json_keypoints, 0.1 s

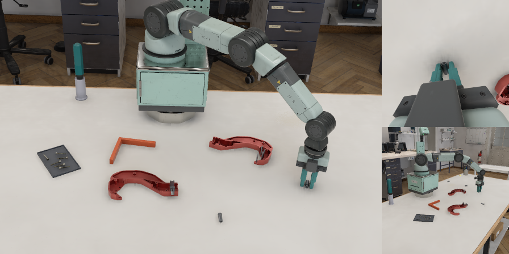R 441 442 13, 0 0 -100, -31 -95 0, 19. Camera 1730 -38 1091, -83 6 -56, 4 100 5
{"arm": {"points": [441.1, 442.1, 132.5, 447.0, 460.4, 12.5, 434.7, 423.1, 12.6]}}

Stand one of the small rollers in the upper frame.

{"arm": {"points": [441.1, 442.1, 132.4, 446.1, 458.1, 12.4, 435.4, 425.6, 12.5]}}
